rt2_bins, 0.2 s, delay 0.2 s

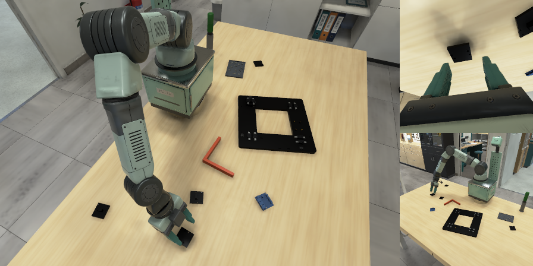R 273 -528 60, 43 -4 -90, 11 99 0, 60. Camera 394 -654 743, -26 55 -79, 91 42 -1

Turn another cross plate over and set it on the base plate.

0 128 128 127 128 128 128 92
